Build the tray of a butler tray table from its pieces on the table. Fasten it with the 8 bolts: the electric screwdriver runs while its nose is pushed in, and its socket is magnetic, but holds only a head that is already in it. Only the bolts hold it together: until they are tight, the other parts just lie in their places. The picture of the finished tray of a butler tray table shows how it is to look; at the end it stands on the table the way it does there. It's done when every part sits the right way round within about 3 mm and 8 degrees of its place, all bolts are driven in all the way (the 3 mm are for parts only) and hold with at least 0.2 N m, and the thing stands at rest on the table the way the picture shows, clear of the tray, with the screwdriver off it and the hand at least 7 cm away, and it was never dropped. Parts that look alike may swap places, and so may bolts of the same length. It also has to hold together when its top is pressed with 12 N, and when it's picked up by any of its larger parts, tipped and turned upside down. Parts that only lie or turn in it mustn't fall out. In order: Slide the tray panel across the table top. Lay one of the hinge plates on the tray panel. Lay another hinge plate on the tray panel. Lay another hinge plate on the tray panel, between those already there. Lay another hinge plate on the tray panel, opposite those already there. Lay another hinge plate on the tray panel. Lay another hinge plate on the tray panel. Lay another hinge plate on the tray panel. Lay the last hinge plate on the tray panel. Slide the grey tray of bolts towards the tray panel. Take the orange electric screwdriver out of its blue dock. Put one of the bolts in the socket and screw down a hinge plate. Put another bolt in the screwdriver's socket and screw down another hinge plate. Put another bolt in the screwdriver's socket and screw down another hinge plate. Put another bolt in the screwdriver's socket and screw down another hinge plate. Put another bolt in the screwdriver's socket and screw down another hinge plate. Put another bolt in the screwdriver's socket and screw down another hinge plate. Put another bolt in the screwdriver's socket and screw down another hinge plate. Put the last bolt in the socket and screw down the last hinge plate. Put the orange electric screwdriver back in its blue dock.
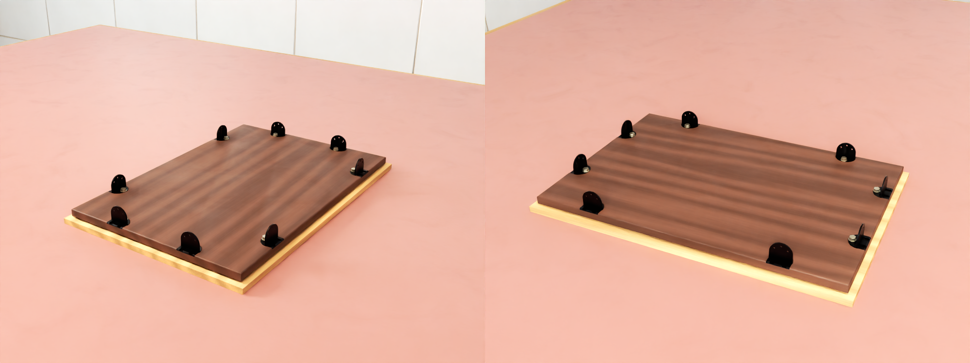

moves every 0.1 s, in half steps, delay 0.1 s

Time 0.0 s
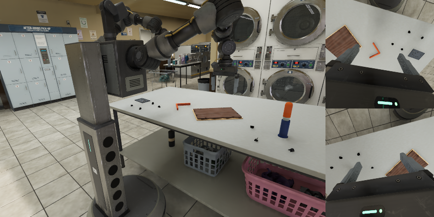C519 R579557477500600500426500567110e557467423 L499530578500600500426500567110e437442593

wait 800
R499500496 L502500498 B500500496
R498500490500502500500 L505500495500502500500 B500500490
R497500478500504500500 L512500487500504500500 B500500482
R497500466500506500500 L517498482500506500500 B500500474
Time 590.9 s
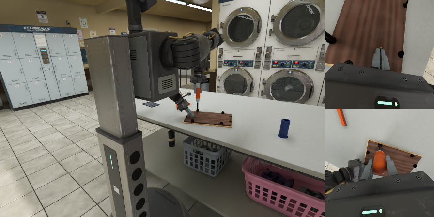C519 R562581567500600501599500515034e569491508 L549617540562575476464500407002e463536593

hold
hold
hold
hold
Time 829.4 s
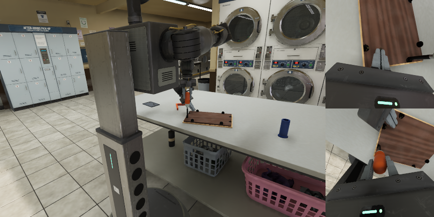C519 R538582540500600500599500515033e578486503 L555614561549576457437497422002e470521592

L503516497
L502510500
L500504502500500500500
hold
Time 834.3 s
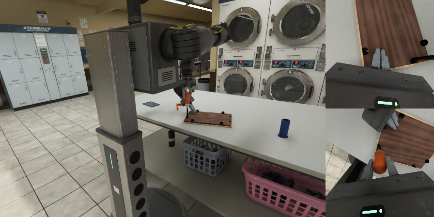C519 R538582540500600500599500515034e578486503 L556617560550575457434500425002e471524590

hold
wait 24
L500504502
hold
L500506502
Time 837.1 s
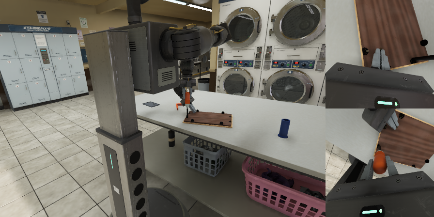C519 R538582540500600500599500515034e578486503 L556617560550575456434500425002e472524590

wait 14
R500504500
R500496500
R502484498
R501464496
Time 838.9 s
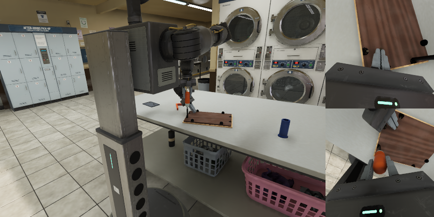C519 R538581540500600500599500515034e578485503 L556617560550575456434500425002e472524590

R505444493500504502500
R513436485503512505500
R529440473507524513500e557464442 L500504500
R551450460513538520500 L500496500
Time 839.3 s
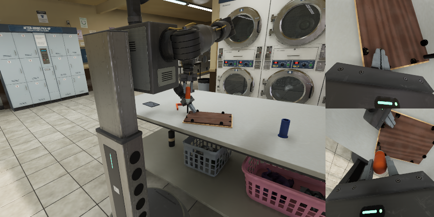C519 R540571538498600502599502510034e581479499 L556617561550575456434500425002e472524590

R568464446516552527500 L499486496
R580476435516562535500 L501472485
R584482428514568544500 L499464469
R584492424511570549500 L497462447
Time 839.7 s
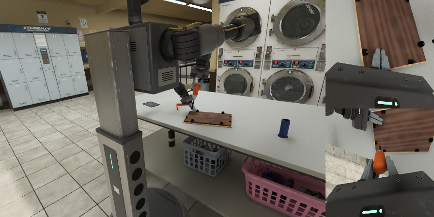C519 R554564527480597517594523474034e602479476 L556614559550575457434500425002e471522591

R577500430506566548500e564558310 L495468429
R564510445502556545500 L490476416
R549516461500546539500 L488482410
R530524479500532529500 L491488414
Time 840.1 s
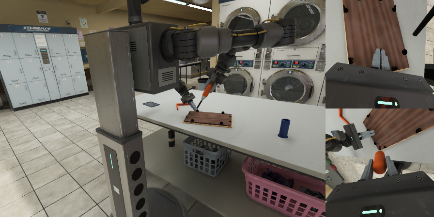C519 R569565513460585535559553439034e618494432 L555607542550575457435500424002e472518592

R514526491500520518500 L496490425
R502522502 L496492446
R497514505 L497496466
R497506503
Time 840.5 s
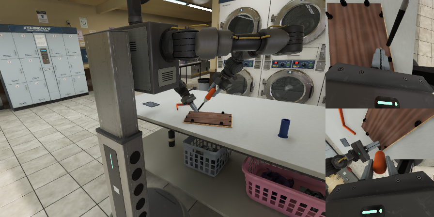C519 R571570512456581538548557434034e618498427 L554606531550575457435500424002e474519590

R498502500
hold
hold
hold
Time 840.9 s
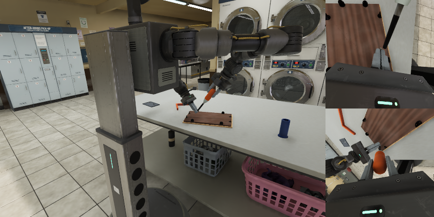C519 R571570513456581538549557434034e618499428 L554606530550575457434500425002e475519589

hold
hold
hold
L500498498
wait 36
R500498500
R502500502
R507500503
